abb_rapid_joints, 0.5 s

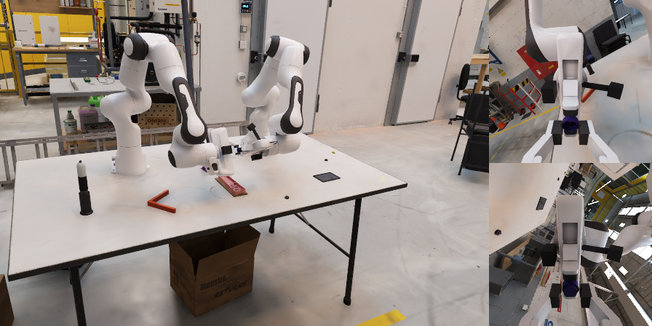R joints 27 21 -8 133 109 84 86, 505 -11 215, 0 100 0, -50 0 87, 22. L joints -17 25 37 133 99 70 -7, 505 14 215, 0 -100 0, -87 0 -50, 18. Camera 1811 -701 746, -81 45 -37, 47 88 5
T_ROB_R: MoveAbsJ [27.4,20.6,-8.4,133.5,108.7,84.1,85.9], vmax, fine, tool0;
T_ROB_R: g_MoveTo 22.1;
T_ROB_L: MoveAbsJ [-17.2,25.3,37.2,132.8,99.4,69.5,-7.5], vmax, fine, tool0;
T_ROB_L: g_MoveTo 18.1;

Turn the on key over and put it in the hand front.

T_ROB_R: MoveAbsJ [26.5,20.2,-9.1,134.1,107.4,85.0,85.8], vmax, fine, tool0;
T_ROB_R: g_MoveTo 30.4;
T_ROB_L: MoveAbsJ [-18.2,24.5,36.7,133.6,98.5,70.6,-7.2], vmax, fine, tool0;
T_ROB_L: g_MoveTo 0.3;
